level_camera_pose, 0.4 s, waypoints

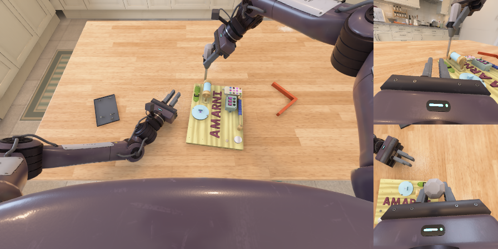R 79 470 541, -57 82 0, 0 0 100, 34. L -47 562 438, 50 0 86, 86 0 -50, 16. Base. Head 0 62. Camera 640, 0 89 46, 100 0 0
R520618385443582500500500600034 L488640359550500586586500450016 B500500500 E500500

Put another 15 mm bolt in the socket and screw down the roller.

R520618385443582500500500600000 E500499
